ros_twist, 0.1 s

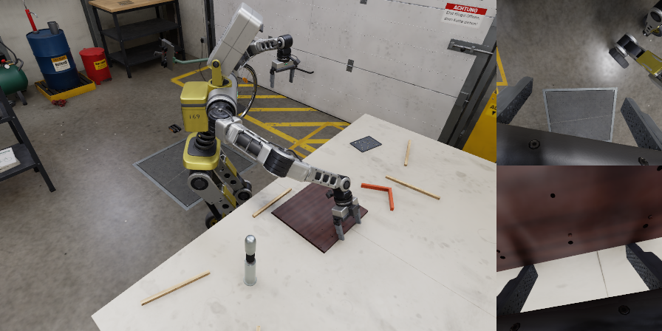R 561 -448 22, 29 -31 -91, 74 67 1, 110. L 340 287 309, 0 0 -100, -86 -51 0, 110. Base. Camera 140 -1254 1011, 1 77 -63, 100 -2 0

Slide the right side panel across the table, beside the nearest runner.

right_twist: {linear: {x: 0.009, y: -0.005, z: 0.051}, angular: {x: 0.00, y: 0.00, z: 0.00}}
right_gripper: {position: 0.110}
left_twist: {linear: {x: 0.000, y: 0.000, z: 0.000}, angular: {x: 0.00, y: 0.00, z: 0.00}}
left_gripper: {position: 0.110}
cmd_vel: {linear: {x: 0.000, y: 0.000}, angular: {z: 0.00}}
